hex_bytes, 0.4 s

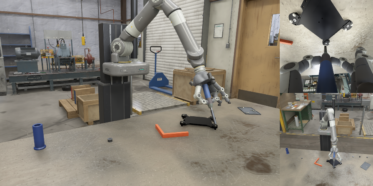R 375 292 1047, 25 90 -35, 89 -7 46, 23, tips 0 -26 157, 30 102 174, 0 20 159, -30 95 176. Base. Camera 426, 0 22 98, 100 0 0

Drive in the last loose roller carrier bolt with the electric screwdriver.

69887B76690AAA1A2AF2A800800800800800800800800800800800800800800800
